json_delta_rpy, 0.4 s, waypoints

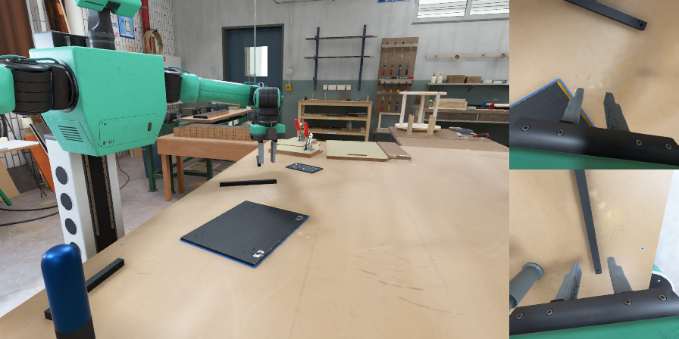R 484 -609 88, 0 0 -100, -96 -29 0, 41. L 498 250 134, 0 0 -100, 71 71 1, 32. Base. Camera 913 -687 391, -43 86 -28, 90 44 0

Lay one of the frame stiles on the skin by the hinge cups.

{"right": {"position": {"x": 0.6, "y": -0.9, "z": -3.6}, "grip": 0.40}, "left": {"position": {"x": 0.1, "y": 0.0, "z": 0.0}, "rotation": {"roll": -0.1, "pitch": 0.0, "yaw": 0.0}}}
